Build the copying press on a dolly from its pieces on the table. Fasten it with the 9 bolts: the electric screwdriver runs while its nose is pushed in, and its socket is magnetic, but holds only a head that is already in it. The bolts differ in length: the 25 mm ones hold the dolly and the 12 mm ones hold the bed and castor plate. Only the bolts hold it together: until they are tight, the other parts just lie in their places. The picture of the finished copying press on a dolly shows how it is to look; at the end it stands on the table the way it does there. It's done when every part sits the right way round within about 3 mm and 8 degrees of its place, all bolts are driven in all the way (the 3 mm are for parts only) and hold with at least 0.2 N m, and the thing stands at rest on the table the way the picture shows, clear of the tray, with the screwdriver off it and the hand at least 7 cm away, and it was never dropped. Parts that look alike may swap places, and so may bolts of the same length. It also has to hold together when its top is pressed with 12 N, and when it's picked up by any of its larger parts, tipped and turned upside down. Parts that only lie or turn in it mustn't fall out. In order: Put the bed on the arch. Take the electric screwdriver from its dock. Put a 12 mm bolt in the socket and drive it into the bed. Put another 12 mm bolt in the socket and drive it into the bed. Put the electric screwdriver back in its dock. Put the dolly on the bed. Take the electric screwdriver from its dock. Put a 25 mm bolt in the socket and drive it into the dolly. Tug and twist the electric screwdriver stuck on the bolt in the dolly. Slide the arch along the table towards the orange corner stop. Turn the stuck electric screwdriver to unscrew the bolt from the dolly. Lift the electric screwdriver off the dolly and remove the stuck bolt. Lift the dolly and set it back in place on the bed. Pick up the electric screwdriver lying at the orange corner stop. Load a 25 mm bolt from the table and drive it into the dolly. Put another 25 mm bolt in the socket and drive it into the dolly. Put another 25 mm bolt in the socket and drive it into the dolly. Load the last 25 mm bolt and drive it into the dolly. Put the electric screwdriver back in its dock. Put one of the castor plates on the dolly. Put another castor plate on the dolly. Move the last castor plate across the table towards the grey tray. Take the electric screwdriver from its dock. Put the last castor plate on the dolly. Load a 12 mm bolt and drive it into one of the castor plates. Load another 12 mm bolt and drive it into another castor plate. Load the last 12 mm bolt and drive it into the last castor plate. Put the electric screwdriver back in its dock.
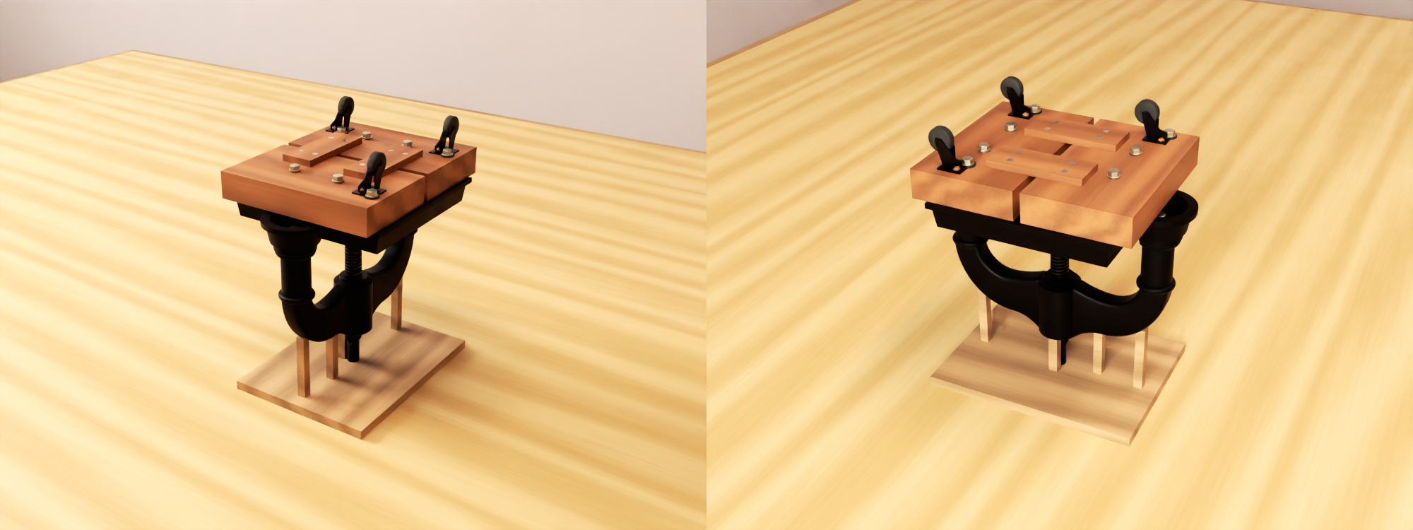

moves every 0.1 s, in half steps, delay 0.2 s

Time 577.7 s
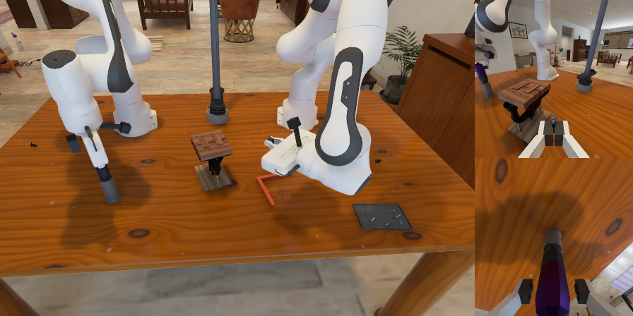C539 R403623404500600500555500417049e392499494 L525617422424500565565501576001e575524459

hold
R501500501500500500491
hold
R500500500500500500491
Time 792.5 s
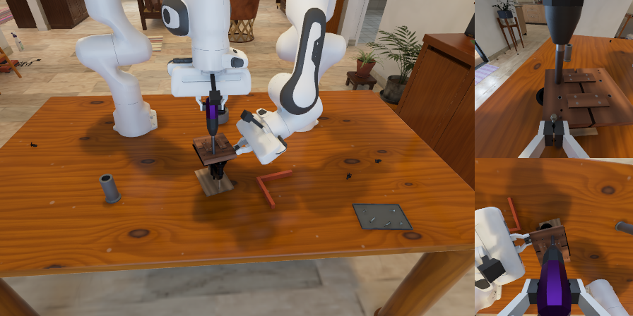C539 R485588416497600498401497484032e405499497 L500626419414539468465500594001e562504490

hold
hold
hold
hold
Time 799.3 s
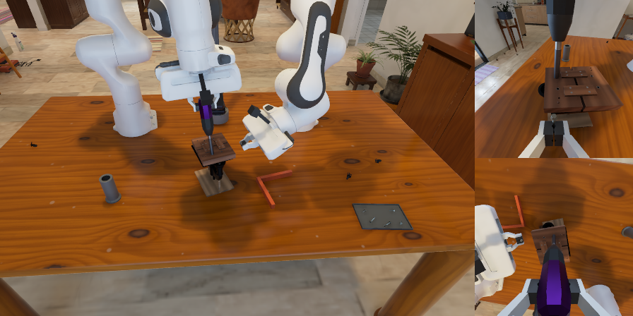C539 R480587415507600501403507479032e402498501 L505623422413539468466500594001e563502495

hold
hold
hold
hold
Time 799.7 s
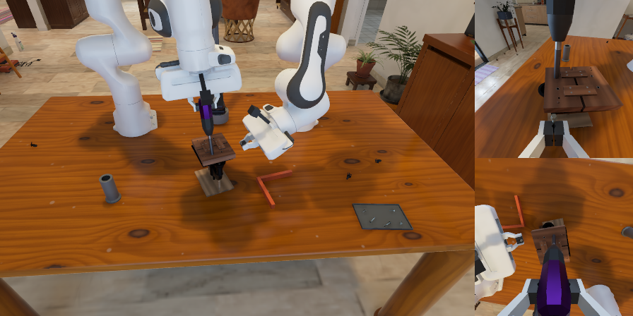C539 R480587415507600500403507479032e402498501 L505623422413539468466500594001e563502495

hold
hold
hold
L499502501500500503500
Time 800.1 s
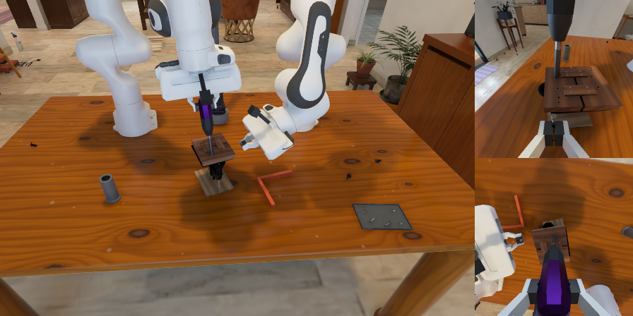C539 R480587415507600500403507479032e402498501 L505623422413539468466500594001e563502495

L494504503496498507500
L487506504494496514500
L483508506493496518500
L483508506493496518500
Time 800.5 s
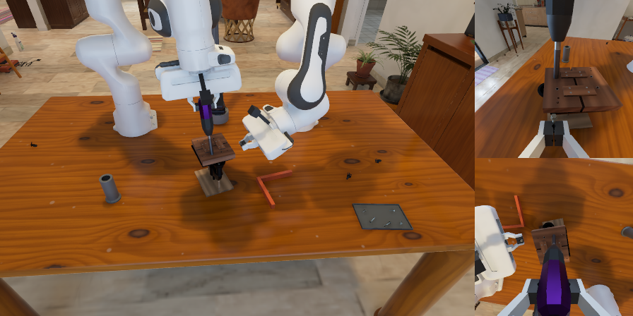C539 R480587415507600500403507479032e402498501 L505623422413536468465500594001e563502494

L483508506494498517500
L486506503497498511500
L489504500497500506500
L491502497
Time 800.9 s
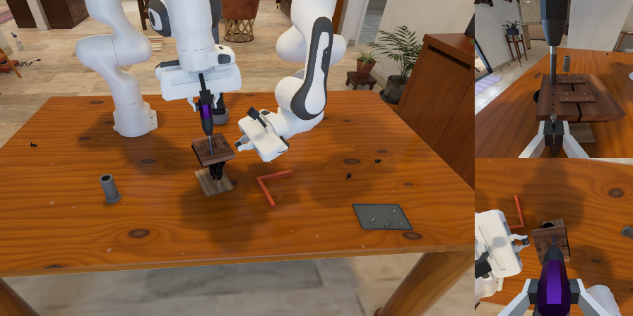C539 R480587415507600500403507479032e402498501 L501625423410522464463500593001e563505486

L494502497
L494500497
L494502497
L496502499
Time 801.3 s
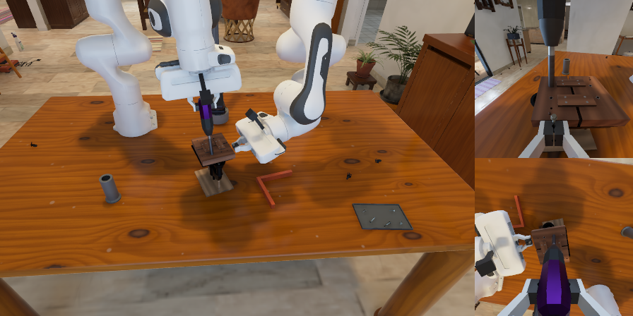C539 R480587415507600500403507479032e402498501 L499626423409521464463501593001e562506485

L497500500
hold
hold
hold
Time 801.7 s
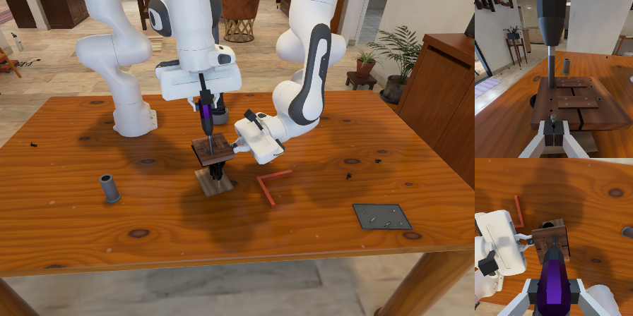C539 R480587415507600500403507479032e402498501 L498626422409521463463500593001e562506484

hold
hold
hold
hold
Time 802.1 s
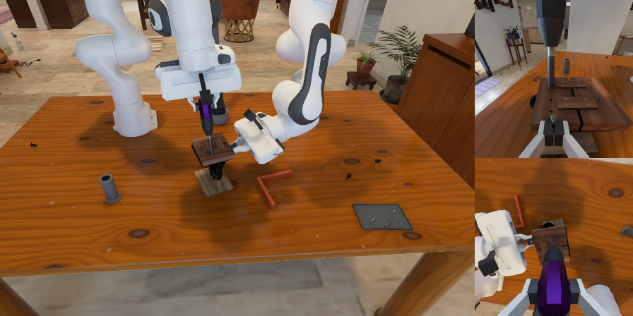C539 R480587415507600500403507479032e402498501 L498626422409521464463501593001e562506484

hold
hold
R501502501499500501500 L499502499
R503506500 L496502499
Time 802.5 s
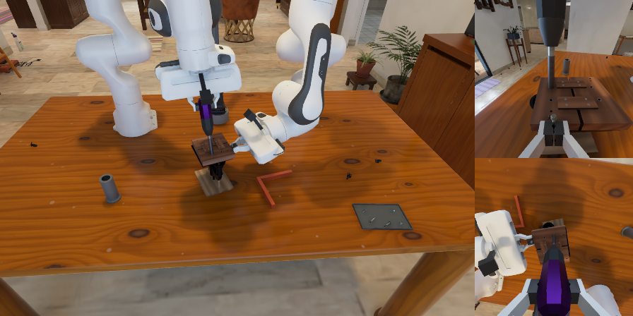C539 R480587415507600500403507479032e402498501 L498626422409521464463501593001e562506484

R503508500499500504500
R503510500 L496500499
R501512501497500506500 L494500497
R501512501497502506500 L491500497
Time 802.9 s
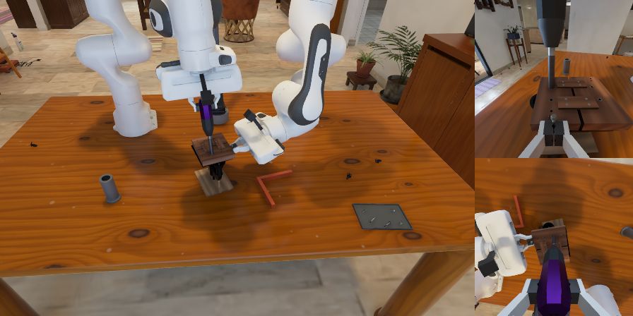C539 R481587415506600500403506478032e403498501 L498626422409521463463500593001e562506484

R503514503496502507500
R503514503497500509500 L490500496
R501516501497500509500
hold
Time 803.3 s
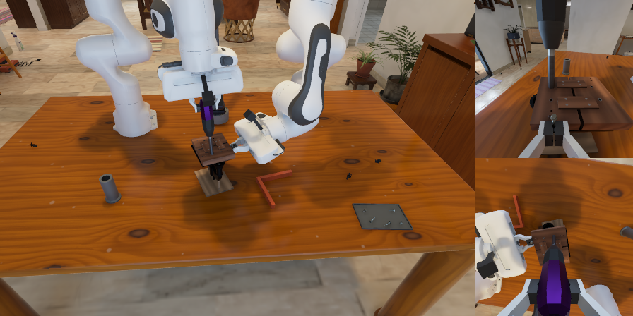C539 R481588415505600499402505479032e403499500 L498626422409521463463500593001e562506484

R500516503496500507500
hold
hold
hold
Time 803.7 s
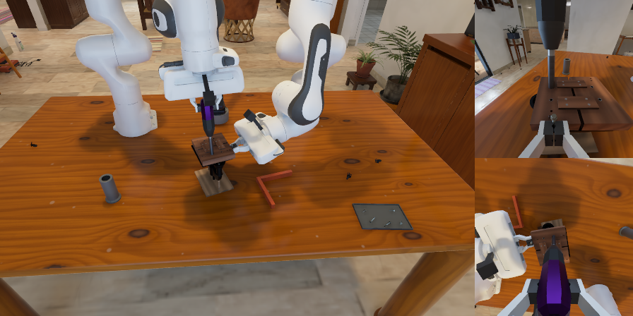C539 R482588415504600499402504479032e403499500 L498626422409521463463500593001e562506484

hold
R499516501
hold
hold
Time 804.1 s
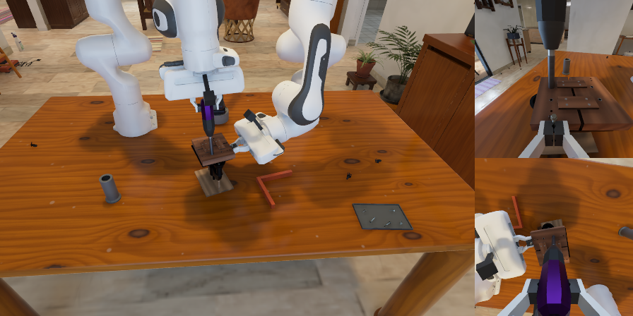C539 R482588415504600499402503479032e403499500 L498626422409521463463500593001e562506484

hold
hold
hold
hold
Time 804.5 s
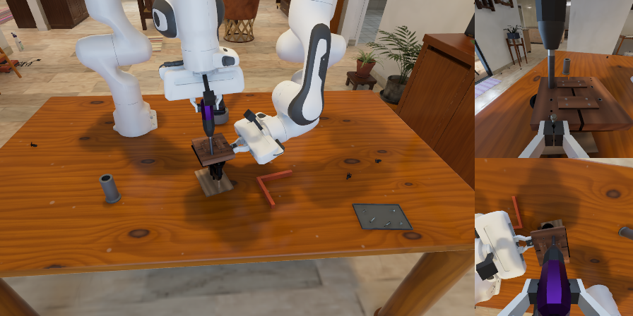C539 R482588415504600498402504479032e403499500 L498626422409521463463500593001e562506484

hold
hold
hold
hold
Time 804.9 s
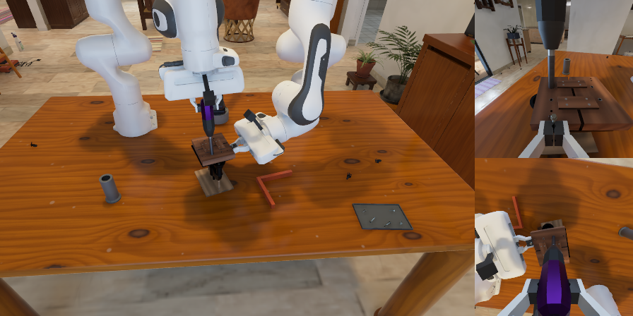C539 R482588415504600498402504479032e403499500 L498626422409521463463500593001e562506484

hold
hold
hold
R500516503
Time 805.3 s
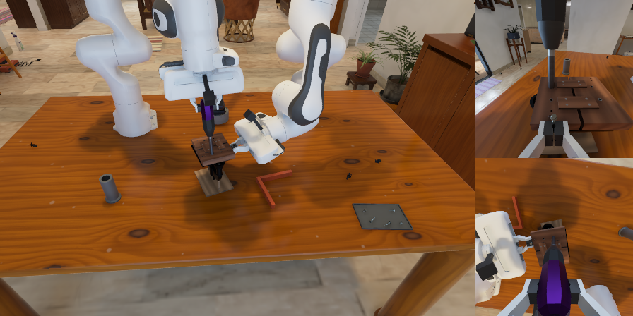C539 R482588415504600498402504479032e403499500 L498626422409521463463500593001e562506484

hold
hold
hold
hold
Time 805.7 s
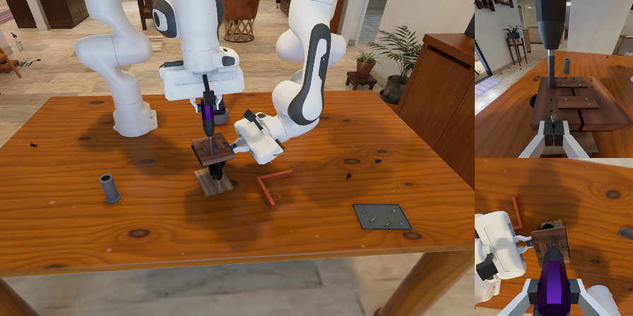C539 R482588415504600498402503479032e403499500 L498626422409521463463500593001e562506484

hold
hold
hold
hold
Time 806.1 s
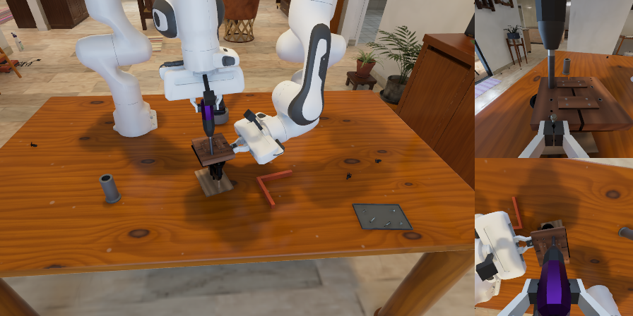C539 R482588415504600498402503479032e403499500 L498626422409521463463500593001e562506484

L489500497
R500516503
R503516503499500507500 L487502496
R503516503499500510500 L484502496
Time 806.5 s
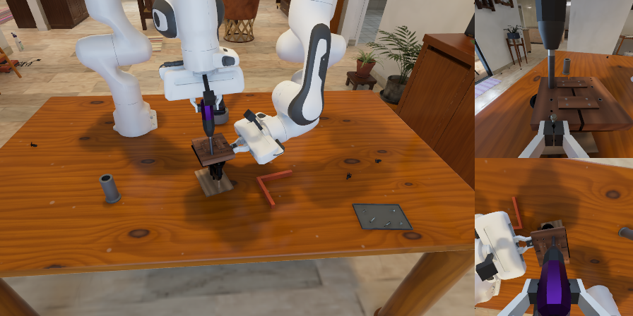C539 R482588415504600498402503479032e403499500 L498626422409521463462500593001e562506484

hold
R501518504497500511500 L483502494
R503518506
R503518506496498510490 L482502493
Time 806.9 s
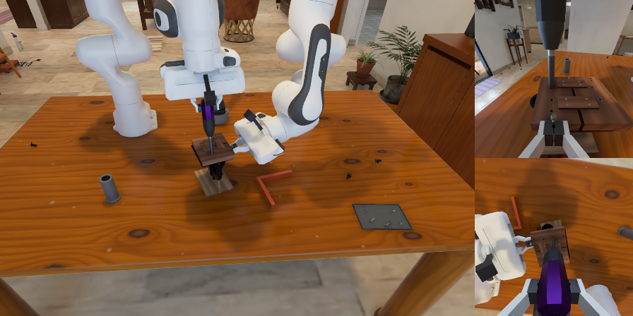C539 R482588415502600498402502479032e403499499 L498626422409521463462500593001e562506484

R503518506496498510500
hold
R501518504497500509500
hold
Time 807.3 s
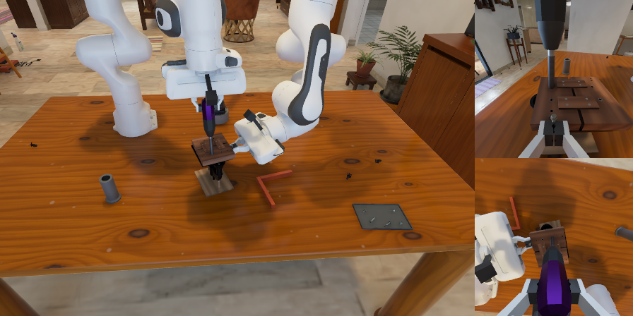C539 R482588415501600497402500479033e404499499 L498626422409521463463500593001e562506484

R501518504
hold
hold
L480502492500500500500
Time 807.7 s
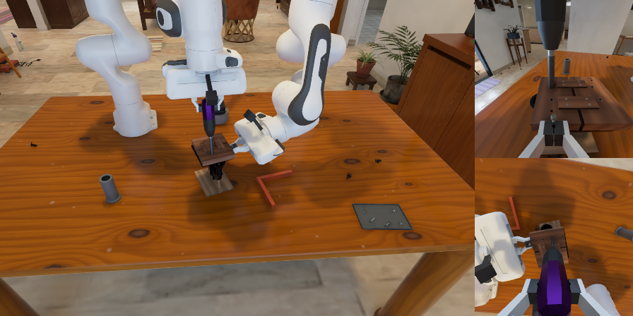C539 R482588415500600497402499479033e404499499 L498626422409521463463500593001e562506484

hold
hold
hold
hold
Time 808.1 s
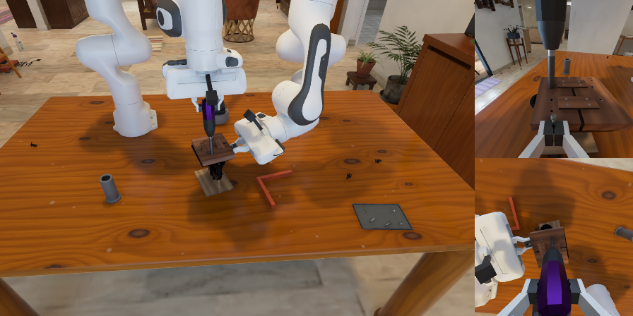C539 R482588415500600496402499479033e404499499 L498626422409521463462500593001e562506484

hold
hold
R500498500500500500500 L500500500
hold
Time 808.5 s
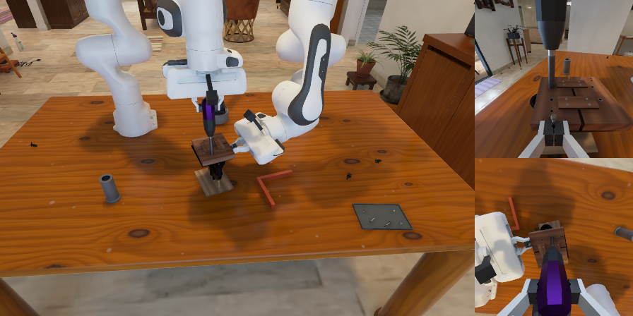C539 R482588415500600496402499479033e404499499 L498626422409521463462500593001e562506484

hold
hold
hold
hold
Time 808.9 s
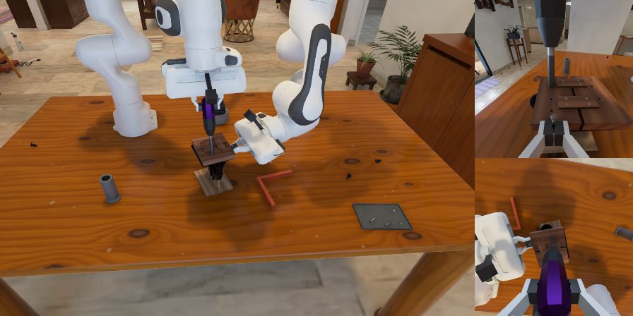C539 R482587415501600496402500479033e403499500 L498626422409521463462500593001e562506484

hold
hold
hold
hold
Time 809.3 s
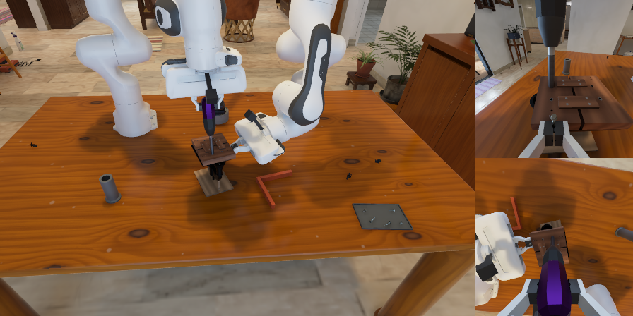C539 R482587415501600497402501479032e403499500 L498626422409521463462500593001e562506484

hold
hold
hold
hold
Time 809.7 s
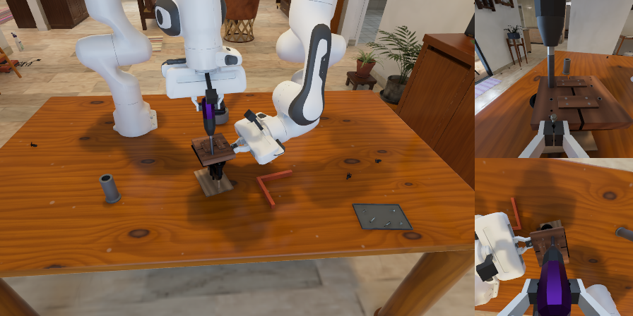C539 R482587415501600497402501479032e403499500 L498626422409521463462500593001e562506484

hold
hold
hold
hold
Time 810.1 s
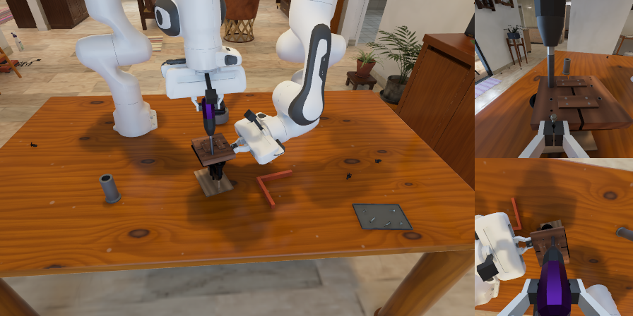C539 R482587415502600497402501479032e403499500 L498626422409521463462500593001e562506484

hold
hold
hold
hold
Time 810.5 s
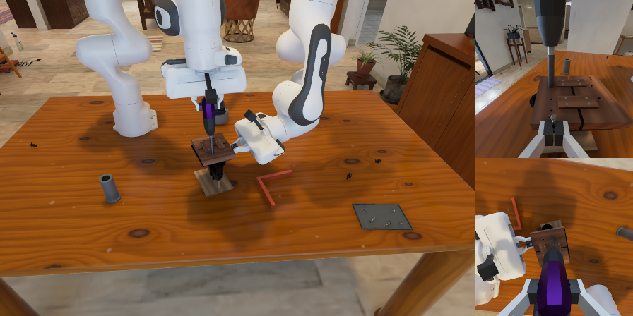C539 R482587415502600497402501479032e403499500 L498626422409521463462500593001e562506484

hold
hold
hold
hold
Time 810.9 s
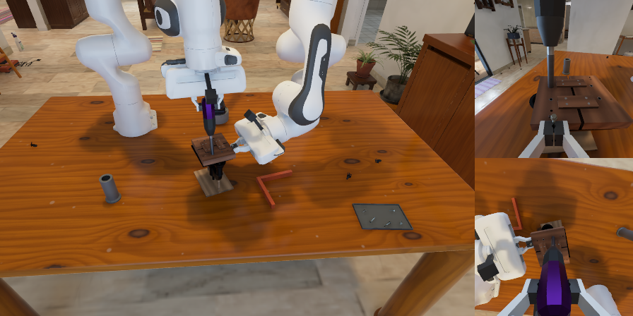C539 R482587415502600497402502479032e403499500 L498626422409521463462500593001e562506484

hold
hold
hold
hold
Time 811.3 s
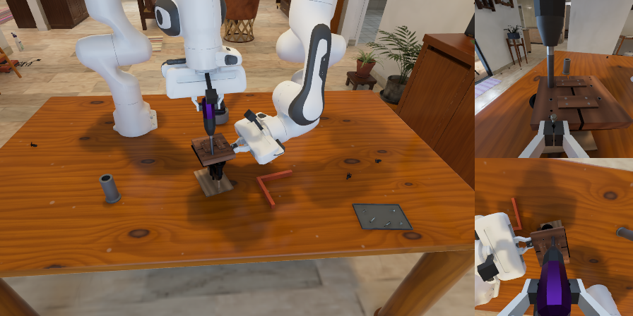C539 R482587415502600497402501479032e403499500 L498626422409521463462500593001e562506484

hold
hold
hold
hold
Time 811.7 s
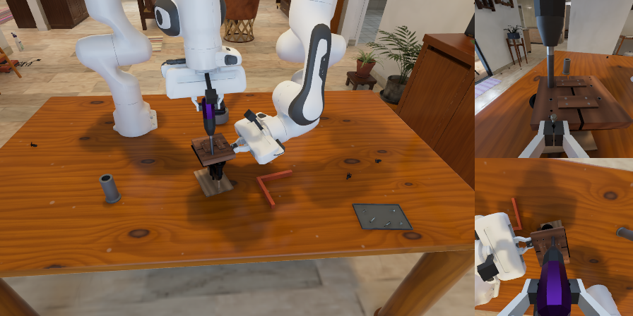C539 R482587415502600497402501479032e403499500 L498626422409521463463500593001e562506484

hold
hold
hold
hold
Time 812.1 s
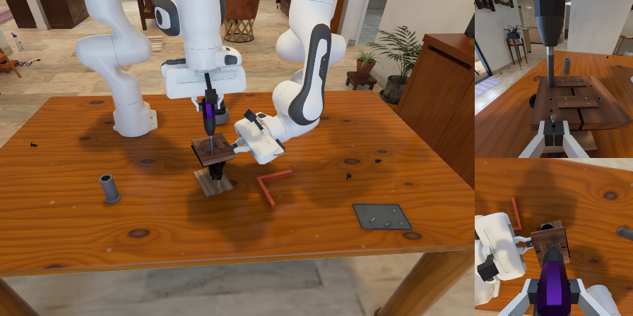C539 R482587415502600497402502479032e403499500 L498626422409521463462500593001e562506484

hold
hold
hold
hold
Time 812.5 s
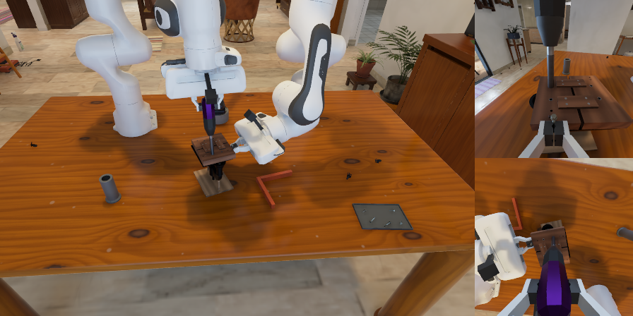C539 R482587415502600497402502479032e403499500 L498626422409521463462500593001e562506484

hold
hold
hold
hold
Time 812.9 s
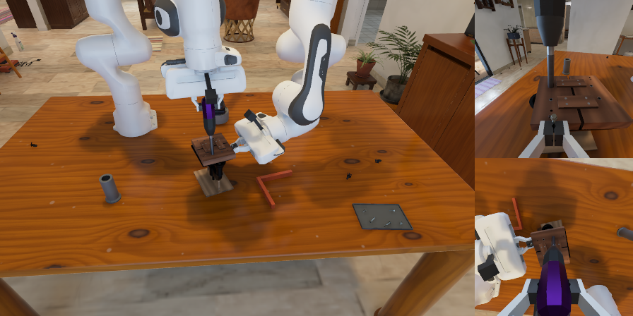C539 R482587415503600497402502479032e403499500 L498626422409521463462500593001e562506484

hold
hold
R500506503497500509500 L496500499
hold
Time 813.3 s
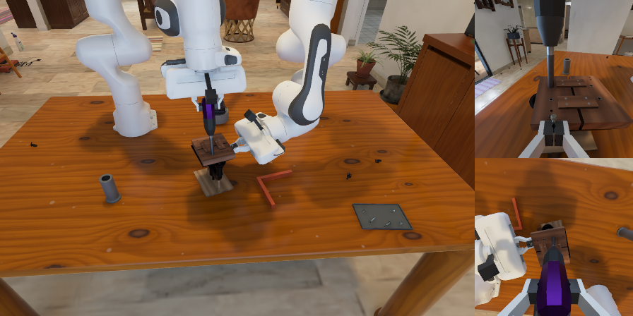C539 R482587415503600497402502479032e403499500 L498626422409521463462500593001e562506484

R501506501497500511500 L494500497
R503506503 L491502497
R504506504497500511500
R504508504497500511500
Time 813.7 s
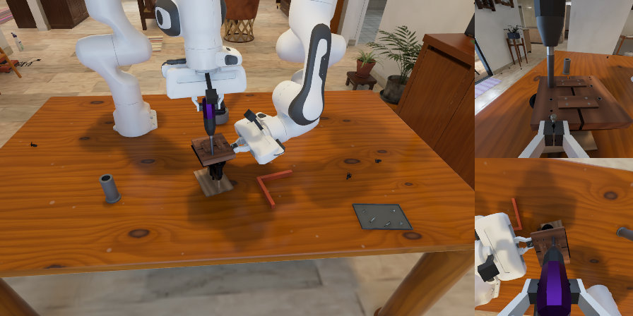C539 R483587415502600496402501480032e403499500 L498626422409521463462500593001e562506484

L489502497
R500508503497502511500 L487502496
R501508504 L487502496
R501508504496500510490
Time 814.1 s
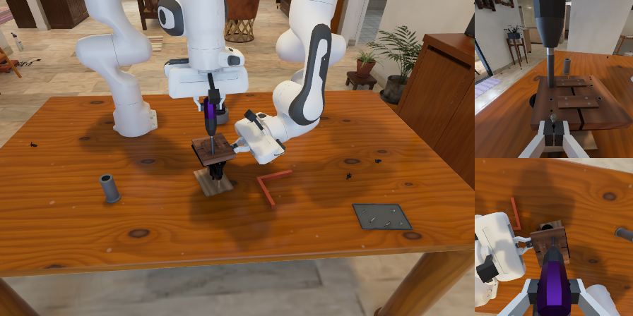C539 R483587415500600496402499479032e404499499 L498626422409521463462500593001e562506484

R501506504497498509490
R500506503497498509490 L487502496
R501508504497500509490
hold
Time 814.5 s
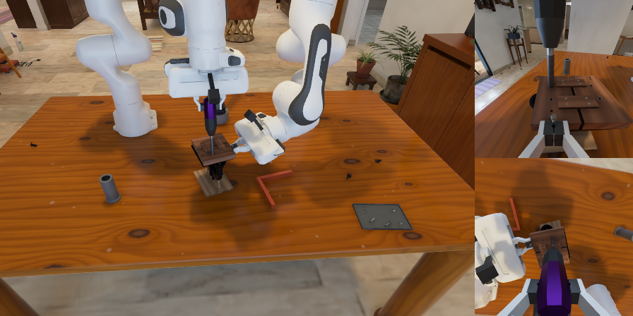C539 R483588415499600495402498479032e404499499 L498626422409521463462500593001e562506484

hold
hold
hold
hold
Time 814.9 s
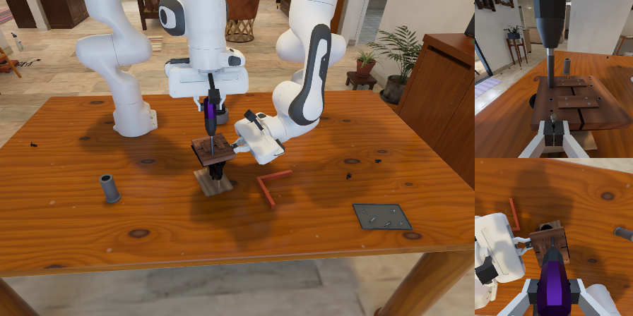C539 R483588415499600495402498480032e404499499 L498626422409521463462500593001e562506484

hold
hold
hold
hold
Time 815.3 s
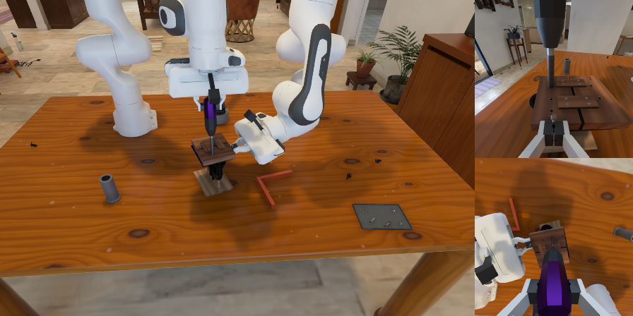C539 R483588415499600495402498479033e404499499 L498626422409521463462500593001e562506484

hold
hold
hold
hold
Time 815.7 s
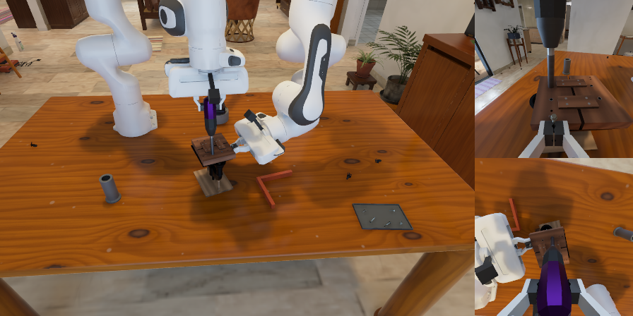C539 R483588415499600495402498480033e404499499 L498626422409521463462500593001e562506484

hold
hold
hold
hold
